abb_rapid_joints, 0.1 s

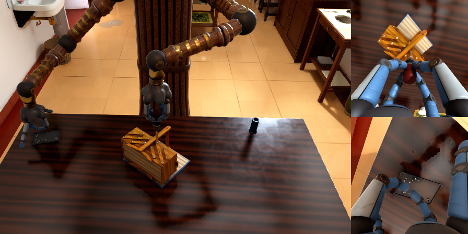R joints 92 46 -85 82 42 -88 -89, 508 -701 812, -1 -8 -100, 22 97 -8, 10, tips 0 -15 163, 144 0 159, 0 15 163, -146 0 158. L joints 20 94 -102 89 94 -76 29, 712 -18 1100, 1 -3 -100, -78 63 -3, 28, tips 0 23 178, 22 0 177, 0 -24 178, -24 0 178. Torso joints 468. Base. Camera 1720 48 1982, -75 2 -66, 1 100 2
T_ROB_R: MoveAbsJ [92.1,46.4,-85.1,82.1,41.5,-87.7,-88.5], vmax, fine, tool0;
T_ROB_R: g_MoveTo 10.0;
T_ROB_R: Set_thumb [0.0,-14.9,162.8];
T_ROB_R: Set_index [144.0,0.0,159.5];
T_ROB_R: Set_middle [-0.5,14.7,162.8];
T_ROB_R: Set_ring [-145.9,0.0,157.6];
T_ROB_L: MoveAbsJ [19.9,93.7,-101.7,89.1,93.6,-76.3,29.3], vmax, fine, tool0;
T_ROB_L: g_MoveTo 27.9;
T_ROB_L: Set_thumb [0.0,23.4,177.7];
T_ROB_L: Set_index [22.1,-0.3,177.5];
T_ROB_L: Set_middle [0.3,-24.1,178.0];
T_ROB_L: Set_ring [-24.4,-0.1,177.7];
Set_torso [468.3];
Set_base [0.0,0.0,0.0];

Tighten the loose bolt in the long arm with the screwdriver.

T_ROB_R: g_MoveTo 10.1;
T_ROB_R: Set_thumb [0.0,-15.0,162.8];
T_ROB_R: Set_index [146.4,0.0,157.8];
T_ROB_R: Set_middle [-0.4,15.1,162.8];
T_ROB_R: Set_ring [-145.5,0.0,157.9];
T_ROB_L: MoveAbsJ [19.9,94.2,-100.8,88.1,94.4,-77.3,27.7], vmax, fine, tool0;
T_ROB_L: g_MoveTo 12.6;
T_ROB_L: Set_thumb [2.0,-4.8,159.4];
T_ROB_L: Set_index [-16.8,1.8,149.5];
T_ROB_L: Set_middle [0.4,16.9,149.0];
T_ROB_L: Set_ring [12.7,-1.0,152.6];
Set_base [0.1,0.1,0.0];
